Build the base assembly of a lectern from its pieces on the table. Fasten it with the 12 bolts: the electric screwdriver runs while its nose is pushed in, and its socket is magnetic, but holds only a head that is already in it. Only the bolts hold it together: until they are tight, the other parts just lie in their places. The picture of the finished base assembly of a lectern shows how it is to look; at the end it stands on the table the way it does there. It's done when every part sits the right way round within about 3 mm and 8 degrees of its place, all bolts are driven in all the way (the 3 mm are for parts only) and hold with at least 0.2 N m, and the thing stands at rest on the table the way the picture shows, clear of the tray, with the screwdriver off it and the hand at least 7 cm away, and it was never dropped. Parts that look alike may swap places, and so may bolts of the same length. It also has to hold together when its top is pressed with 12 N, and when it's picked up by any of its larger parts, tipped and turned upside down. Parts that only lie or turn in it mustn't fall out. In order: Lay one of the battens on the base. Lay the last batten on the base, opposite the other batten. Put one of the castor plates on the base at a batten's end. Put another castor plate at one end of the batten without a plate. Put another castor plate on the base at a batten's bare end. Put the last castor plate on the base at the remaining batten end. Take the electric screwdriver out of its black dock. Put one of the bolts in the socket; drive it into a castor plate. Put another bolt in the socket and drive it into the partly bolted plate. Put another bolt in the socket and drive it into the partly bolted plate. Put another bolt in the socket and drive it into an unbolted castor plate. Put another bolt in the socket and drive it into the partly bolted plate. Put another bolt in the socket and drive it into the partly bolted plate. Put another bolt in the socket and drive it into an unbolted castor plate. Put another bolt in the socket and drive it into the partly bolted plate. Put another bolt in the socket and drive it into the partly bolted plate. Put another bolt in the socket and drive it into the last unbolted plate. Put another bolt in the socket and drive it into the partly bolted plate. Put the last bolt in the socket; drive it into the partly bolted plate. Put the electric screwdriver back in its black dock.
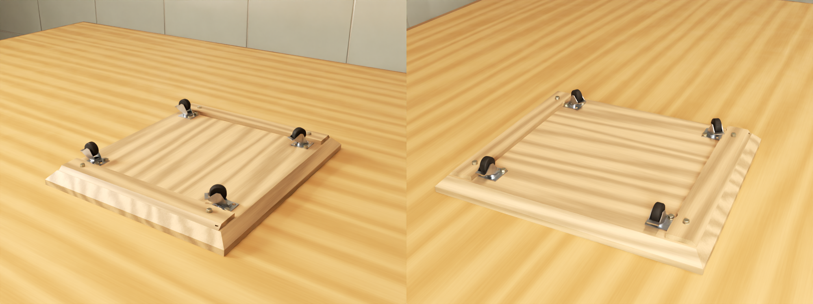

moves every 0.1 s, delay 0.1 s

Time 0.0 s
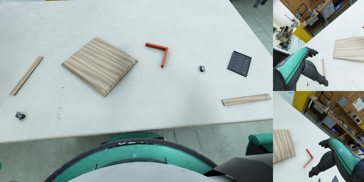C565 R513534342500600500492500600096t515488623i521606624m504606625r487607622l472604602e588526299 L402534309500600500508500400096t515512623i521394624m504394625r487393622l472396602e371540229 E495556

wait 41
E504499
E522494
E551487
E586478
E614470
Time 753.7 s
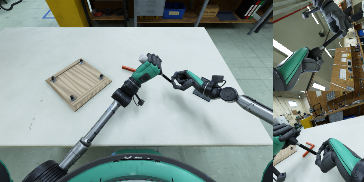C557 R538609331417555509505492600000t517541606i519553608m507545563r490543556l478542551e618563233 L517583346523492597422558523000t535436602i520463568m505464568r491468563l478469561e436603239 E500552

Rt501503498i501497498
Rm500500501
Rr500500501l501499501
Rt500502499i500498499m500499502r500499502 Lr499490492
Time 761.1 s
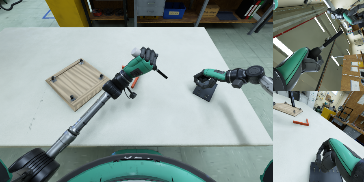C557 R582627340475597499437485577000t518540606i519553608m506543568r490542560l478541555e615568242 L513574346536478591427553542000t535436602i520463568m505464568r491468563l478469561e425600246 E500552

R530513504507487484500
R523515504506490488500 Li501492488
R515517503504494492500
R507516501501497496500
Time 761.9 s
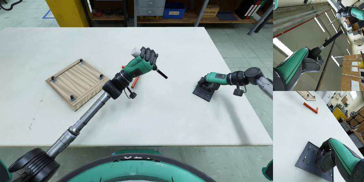C557 R594639342494600504423492564000t518540606i519553608m506543568r490542560l478541555e611572247 L513574346536478591427553542000t535436602i520463568m505464568r491468563l478469561e425600246 E500552

R502504502
R502503502
R501501502500500500500
hold
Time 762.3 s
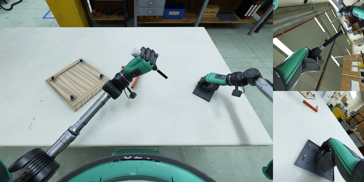C557 R595640344494600505424492564000t518540606i519553608m506543568r490542560l478541555e610572248 L513574346536478591427553542000t535436602i520463568m505464568r491468563l478469561e425600246 E500552

hold
hold
hold
hold
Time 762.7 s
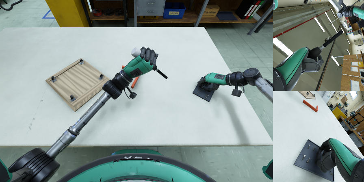C557 R595640344494600505424492564000t518540606i519553608m506543568r490542560l478541555e610572248 L513574346536478591427553542000t535436602i520463568m505464568r491468563l478469561e425600246 E500552

Rt500501499i500499499
Rt500501500i500499500
Rt500499500i500501500
Rt500498500i500502500 Li501491489
Rt500497500i500503500
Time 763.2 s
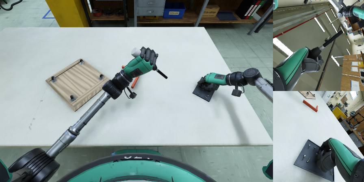C557 R595640343494600505424492564000t518540606i519554608m506543568r490542560l478541555e610572248 L513574346536478591427553542000t535436602i520463568m505464568r491468563l478469561e425600246 E500552

Rt500497500i499504500m500500502r500500502l500500501
Rl500500502
Rm500501503
Rt500498500i500501500m500500502r500500502l500500502
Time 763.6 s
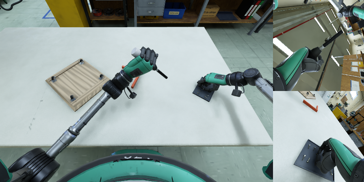C557 R595640343494600505424492564000t518537606i518558608m506544571r490542562l478541556e610572248 L513574346536478591427553542000t535436602i520463568m505464568r491468563l478469561e425600246 E500552

R500498500m500500502
R500496500t500498501i500501500m500500502r500500502l500500502
R500492500i500501500m500500502r500499503l501499502
R499490499m500500502
R499488499
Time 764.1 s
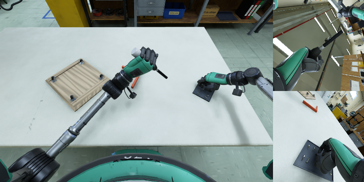C557 R595638344494600505424492564002t518535606i518559608m506543573r490541565l479540559e611571247 L513574346536478591427553542000t535436602i520463568m505464568r491468563l478469561e425600246 E500552

R500487499m500500501
Re505494500
R499497500
hold
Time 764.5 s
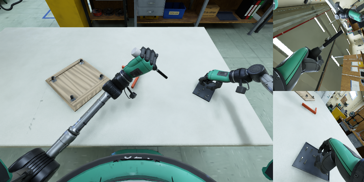C557 R595634343495600505424493564002t518534607i518559608m506543574r490541566l479540559e613569247 L513574346536478591427553542000t535436602i520463568m505464568r491468563l478469561e425600246 E500552

R500499500
Lm500491493
hold
hold
Ll500492487
hold
hold
hold
Lm500492492
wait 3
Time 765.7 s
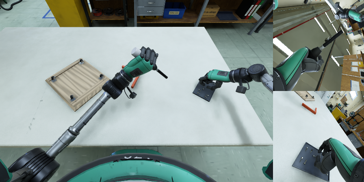C557 R595634343494600505424492564002t518534607i518559608m506543574r490541566l479540559e613569247 L513573345536478591427553542000t535436602i520463568m506464568r491468563l478469561e425600246 E500552

hold
hold
R502499501
R504499504
R504499504
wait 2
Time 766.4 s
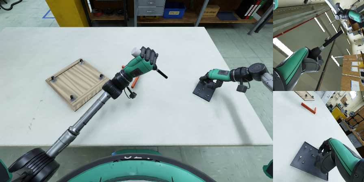C557 R596634345494600505424492564002t518534607i518559608m506543574r490541566l479540559e612569248 L513573345536478591427553542000t535436602i520463568m506464568r491468563l478469561e425600246 E500552

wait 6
Li500492488l501491488
Lr499490492
Lm499491492
hold
R499502500500499500500
R499504499500498500500
R498507497500497500500
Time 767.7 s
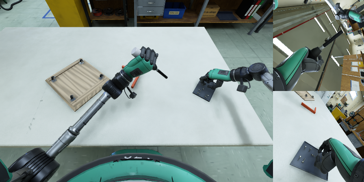C557 R596635345494600505423492564002t518534607i518559608m506543574r490541566l479540559e612570249 L513573345536478591427553542000t535436602i520463568m505464568r491468564l478469561e425600246 E500552

R498509497500497500500
R499510497500497500500
R499508498 Lr499491491
R499505499
